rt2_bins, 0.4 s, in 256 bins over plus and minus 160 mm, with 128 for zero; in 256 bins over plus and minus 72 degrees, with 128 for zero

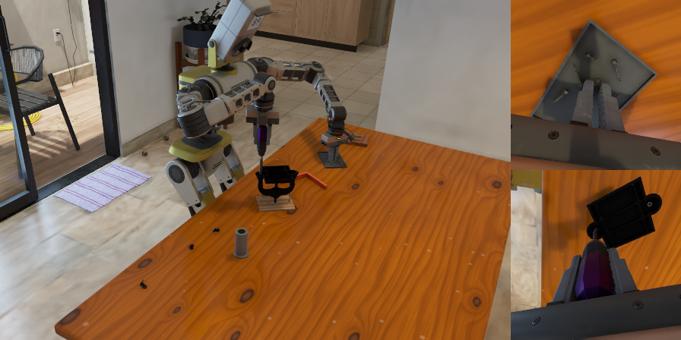R 320 -183 259, 0 0 -100, 90 44 0, 32. L 408 292 15, 0 0 -100, -49 -87 0, 9. Base. Camera 1086 -1568 993, -44 77 -47, 86 51 3

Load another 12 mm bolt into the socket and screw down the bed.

0 128 128 128 128 128 128 204 130 127 127 128 128 128 233 128 128 128
